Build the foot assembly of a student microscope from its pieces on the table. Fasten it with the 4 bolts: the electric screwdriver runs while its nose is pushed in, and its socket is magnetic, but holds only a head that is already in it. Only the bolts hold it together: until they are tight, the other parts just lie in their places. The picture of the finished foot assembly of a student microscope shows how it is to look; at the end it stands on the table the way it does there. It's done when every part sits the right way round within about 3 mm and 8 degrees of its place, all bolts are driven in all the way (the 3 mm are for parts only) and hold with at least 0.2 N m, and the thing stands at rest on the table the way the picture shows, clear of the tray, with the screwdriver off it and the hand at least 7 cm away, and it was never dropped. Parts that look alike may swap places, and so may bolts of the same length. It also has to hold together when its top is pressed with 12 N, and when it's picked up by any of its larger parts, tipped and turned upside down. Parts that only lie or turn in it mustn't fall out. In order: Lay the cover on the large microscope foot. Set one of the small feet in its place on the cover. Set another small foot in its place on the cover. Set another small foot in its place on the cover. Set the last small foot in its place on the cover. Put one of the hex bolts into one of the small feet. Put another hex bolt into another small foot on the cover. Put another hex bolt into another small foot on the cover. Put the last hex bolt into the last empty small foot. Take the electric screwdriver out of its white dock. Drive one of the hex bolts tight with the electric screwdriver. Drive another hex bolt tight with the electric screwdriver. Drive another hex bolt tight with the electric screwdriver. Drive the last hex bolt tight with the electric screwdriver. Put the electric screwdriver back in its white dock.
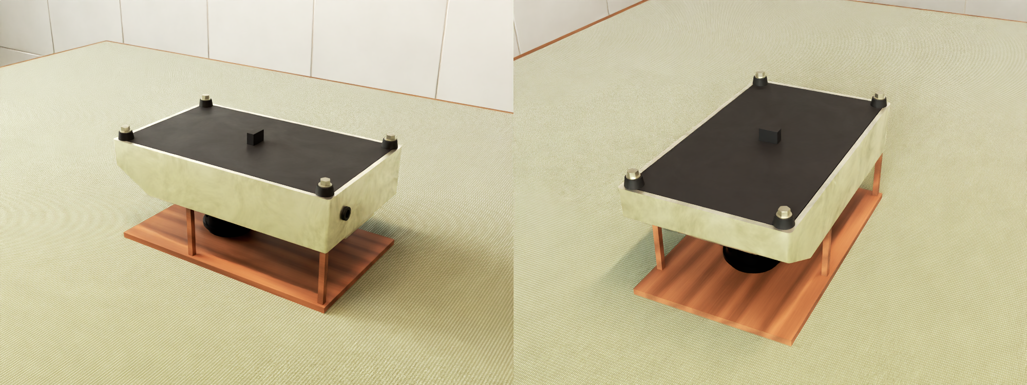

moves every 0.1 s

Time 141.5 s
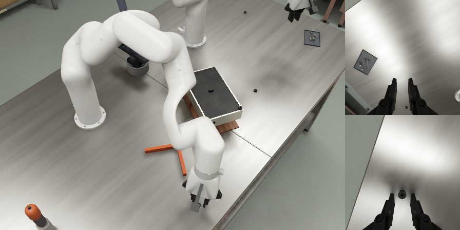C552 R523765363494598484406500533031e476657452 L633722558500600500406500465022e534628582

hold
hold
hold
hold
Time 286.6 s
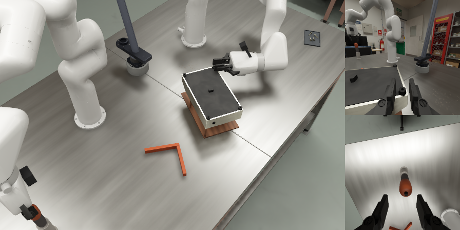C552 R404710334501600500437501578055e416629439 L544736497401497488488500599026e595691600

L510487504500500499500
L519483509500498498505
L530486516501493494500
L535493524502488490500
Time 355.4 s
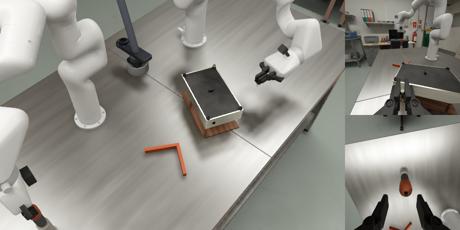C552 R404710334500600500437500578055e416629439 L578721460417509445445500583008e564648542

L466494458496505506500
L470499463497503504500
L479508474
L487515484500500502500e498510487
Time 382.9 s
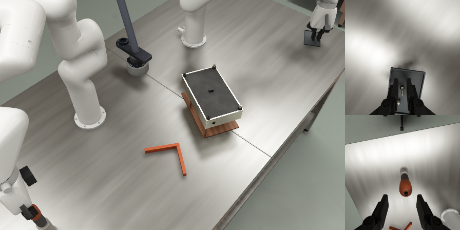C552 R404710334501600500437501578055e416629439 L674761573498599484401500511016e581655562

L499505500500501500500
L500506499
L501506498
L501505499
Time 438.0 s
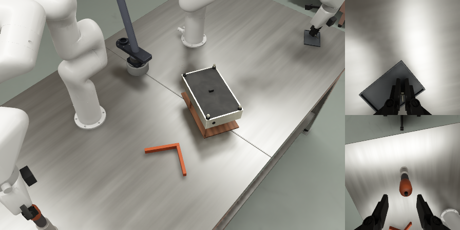C552 R404710334501600500437501578055e416629439 L676764587490599514580500559008e586662559

Le500489534
Le500491534
L500500499499500500500e500494535
Le500497535
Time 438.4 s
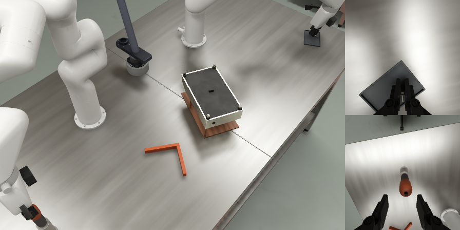C552 R404710334501600500437500578055e416629439 L676764587490599513581500559008e586658573

Le500500535
Le499503535
L500500500e499505535
Le500509535
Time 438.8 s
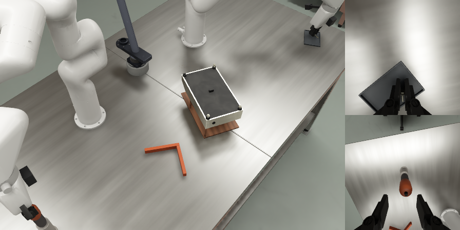C552 R404710334501600500437500578055e416629439 L676764587490599513580500559008e585659587

Le500512535
Le500516535
Le500519534
Le500523532
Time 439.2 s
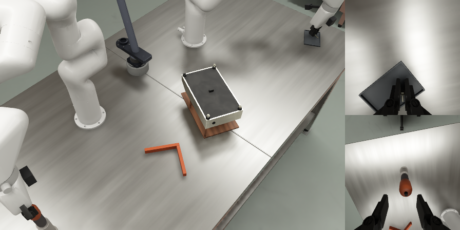C552 R404710334501600500437500578055e416629439 L676764587491599513581500559008e585665602

L501499499e500521526
L501495500
L499489498
L494481495500501500500e493489501
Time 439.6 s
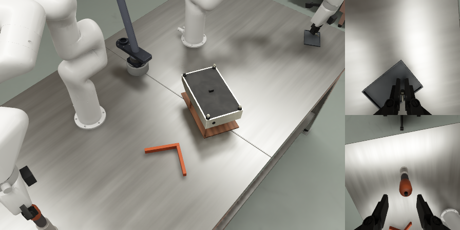C552 R404710334501600500437500578055e416629439 L676761587491599513581500559008e584669608

L485477491500503500500
L471477484500507500500
L462480476500512501500e474471505
L457485472500518501500
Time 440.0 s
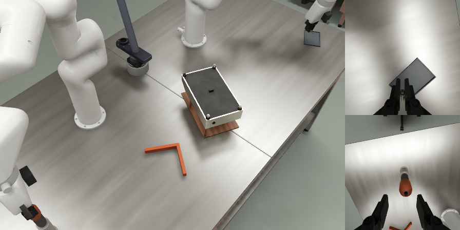C552 R404710334501600500437501578055e416629439 L663752579493599514588500548008e576659610

L457488473500523501500e472475504
L457490473500526501500
L455491474500528501500e470479504
L457489474499529500500
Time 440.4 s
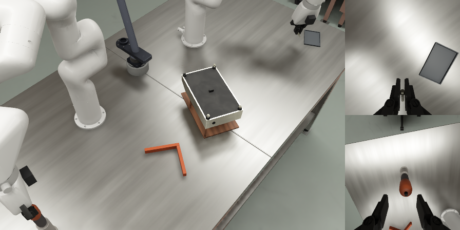C552 R404710334501600500437501578055e416629439 L645748568498599516599500511008e564648611

L457490475499529501500e470484504
L459489474500529501500
L459490474500529501500e475493509
L460489475500528500500
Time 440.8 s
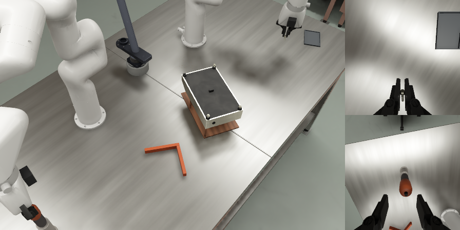C552 R404710334501600500437501578055e416629439 L628743558505599515595500470008e552643613

L458489475500529501500e479503518
L456490473500529500500
L456491475500528501500
L457491473500528501500
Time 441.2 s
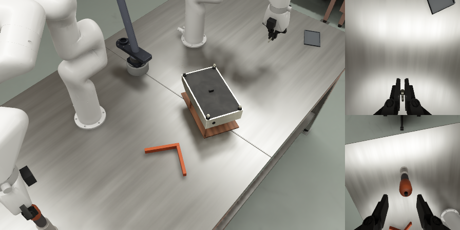C552 R404710334501600500437501578055e416629439 L609739546511599512574500433008e544645621

L457491473500529501500
L457492475500528501500
L455492474500529500500
L456492474500529500500e513520515
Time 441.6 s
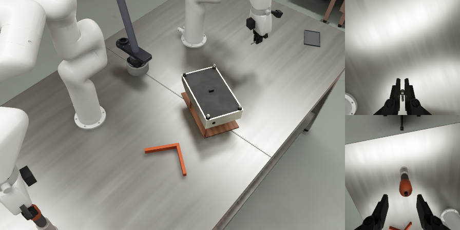C552 R404710334501600500437501578055e416629439 L591735536516599507540500408008e543651628

L458491474501528499500
L456490473501527495500
L455491473502524489500
L456491473501519482500
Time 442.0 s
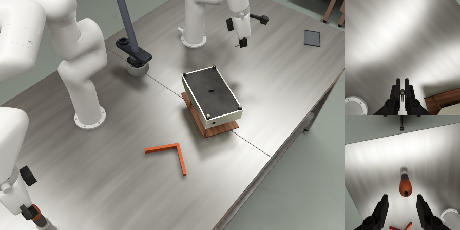C552 R404710334501600500437500578055e416629439 L572731525529596501504500400008e549655630

L457490473501513477500
L458491473500507474500
L458491473499504472500e501455437
L458491474498502472500e494455421
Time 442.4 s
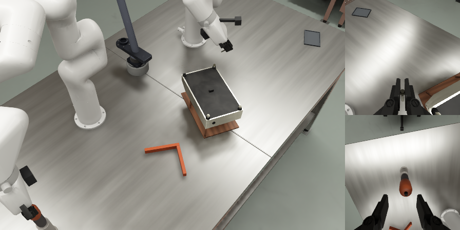C552 R404710334501600500437501578055e416629439 L555727513563578496494500400008e552642612

L457489473498501472500e477458410
L457490473499500471500e451466407
L456491472498500471500
L456491472498500470500
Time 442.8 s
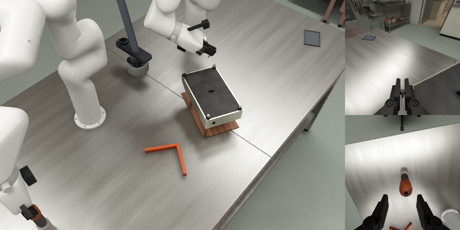C552 R404710334501600499437501578055e416629439 L537723502589546494494500400008e533628576

L457492473498500471500
L456494473499500472500
L459497475499500475500
L461499476499500480500
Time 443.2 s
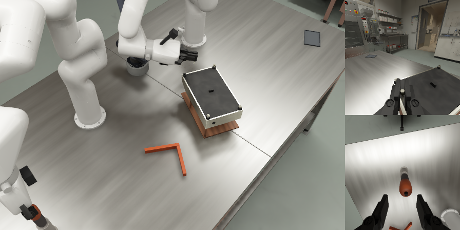C552 R404710334501600500437501578055e416629439 L518721491599510494494500400008e498636557

L469503480499500487500
L478510485500500493500
L488515492500500496500e476519495
L495512497
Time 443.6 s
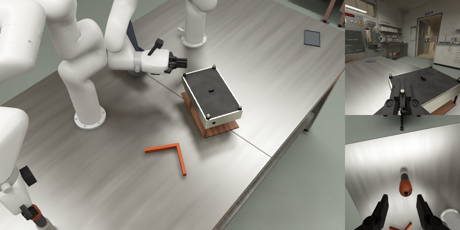C552 R404710334501600500437501578055e416629439 L510725486600499494494500400008e482647551

L498506499e492505503
L501503499
hold
hold
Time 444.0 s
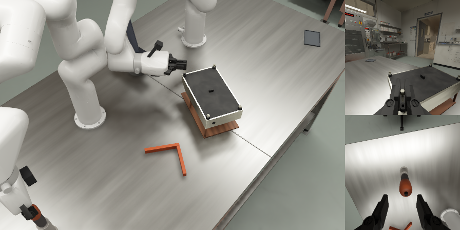C552 R404710334501600500437501578055e416629439 L510726486600500494494500400008e480648552

L500499500
hold
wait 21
L500501500
L500503500
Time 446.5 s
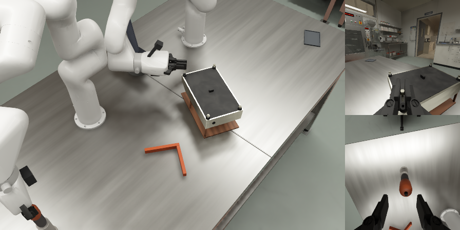C552 R404710334501600500437501578055e416629439 L510726486600500494494500400008e480648552

L500505500e500502496
L500506499
L500506499
L500505500
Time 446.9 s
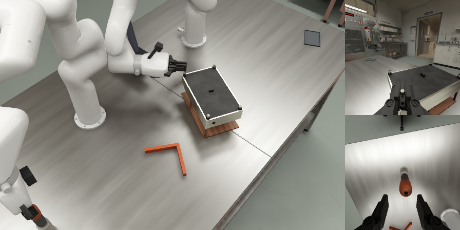C552 R404710334501600500437501578055e416629439 L510728486600500494494500400008e479650551

L500504500
L500504500
L500504500
L500503500e503500496
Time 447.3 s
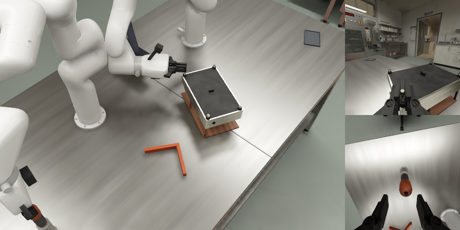C552 R404710334501600500437501578055e416629439 L510729486600499494494500400008e479650550

L500504499
L500505500
L500506500
L500500500
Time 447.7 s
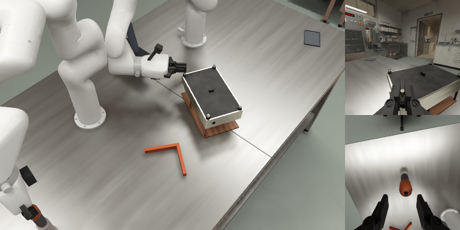C552 R404710334501600500437501578055e416629439 L510730486600499494494500400008e479651549

hold
hold
L500500500
hold
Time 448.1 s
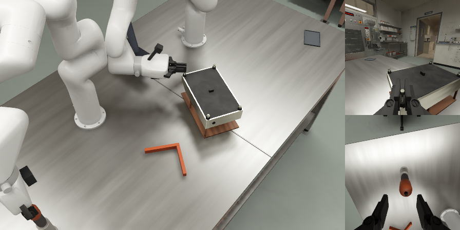C552 R404710334501600500437501578055e416629439 L510730486600500494494500400008e479650550

hold
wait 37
L500501501
L500501502
L499501501
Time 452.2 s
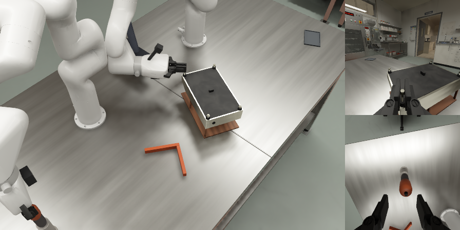C552 R404710334501600500437501578055e416629439 L510730486600500494494500400008e479650550

L498501500
L498501498
L499501498
L501501497
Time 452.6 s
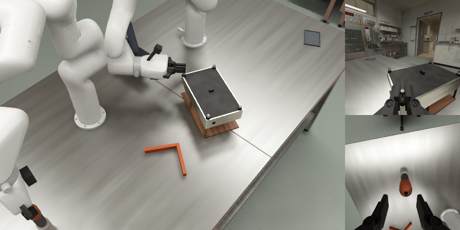C552 R404710334501600500437501578055e416629439 L509730485600500494494500400008e479651549

L502501498
L503501499
L502501501
L502501502
